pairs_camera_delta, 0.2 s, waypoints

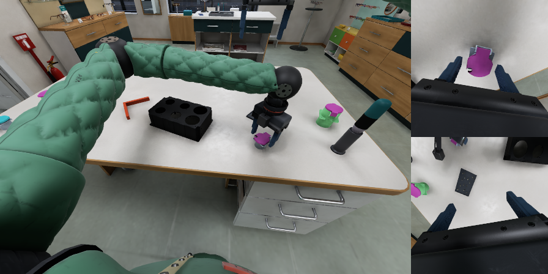R 178 -333 489, 1 70 72, -99 -8 9, 110. L 212 -1 560, 1 69 72, 58 58 -57, 72. Base. Camera 454, 0 -70 -72

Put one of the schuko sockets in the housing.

R: position x=+0 y=+0 z=+0 | L: position x=+1 y=+4 z=+4
